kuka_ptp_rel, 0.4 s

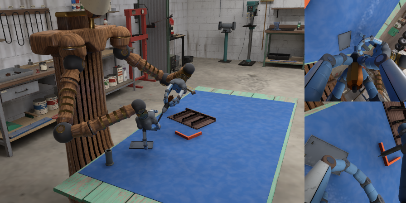R joints 67 49 -92 120 82 -82 40, 516 -83 119, -11 62 -77, 98 17 1, 0, tips 0 -7 162, 127 0 171, 0 7 161, -127 0 171. L joints 60 52 -75 116 100 -87 -151, 551 92 247, -17 -74 -65, 94 -33 13, 24, tips 0 20 179, 21 0 178, 0 -24 179, -21 -1 178. Torso joints 317. Base. Camera 1338 -1447 866, -48 81 -33, 87 50 -3

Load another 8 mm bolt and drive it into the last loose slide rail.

R: PTP_REL {A1 -0.80, A2 7.83, A3 -7.04, A4 11.27, A5 -11.69, A6 -6.94, A7 6.66}
R: GRIP(6.4)
R: SET_thumb({thumb_x 0.0, thumb_y -3.6, thumb_z 0.8})
R: SET_index({index_x 8.2, index_y 0.0, index_z -6.7})
R: SET_middle({middle_x 0.0, middle_y 4.2, middle_z 1.5})
R: SET_ring({ring_x -9.3, ring_y 0.0, ring_z -6.9})
L: PTP_REL {A1 4.60, A2 6.34, A3 0.86, A4 -0.50, A5 2.96, A6 -3.99, A7 18.17}
L: GRIP(9.2)
L: SET_thumb({thumb_x 0.0, thumb_y 1.1, thumb_z 0.6})
